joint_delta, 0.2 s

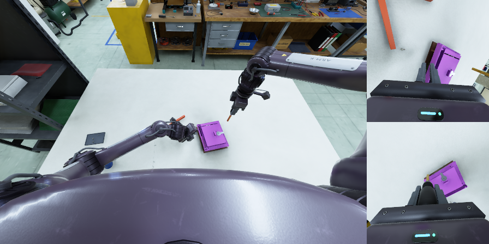R joints 102 47 -118 94 -70 6 62, 505 -271 219, 0 -1 -100, -96 27 -1, 34. L joints 25 26 -62 98 -36 -45 -44, 424 -59 84, 32 -44 -84, 42 -73 54, 10. Torso joints 822. Base. Head 0 60. Camera 123 -2 756, 50 0 -87, 0 -100 0

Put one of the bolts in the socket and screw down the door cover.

R501500500500499500500466 L467433593457378417692501 B500500500 E500500
